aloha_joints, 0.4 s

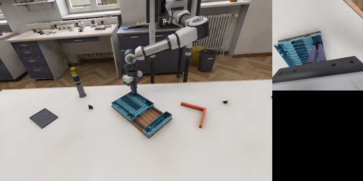R joints -14 89 106 100 93 74 50, 655 -287 55, 0 0 -100, -70 72 0, 7. Torso joints 670. Base. Camera 1367 -194 573, -81 -9 -58, -5 100 -8
[-0.251, 1.560, 1.848, 1.745, 1.627, 1.297, 0.868, 0.06, 0.670, 0.000, 0.000, 0.000]

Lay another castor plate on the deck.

[-0.252, 1.552, 1.857, 1.744, 1.640, 1.285, 0.866, 0.00, 0.670, 0.000, 0.000, 0.000]
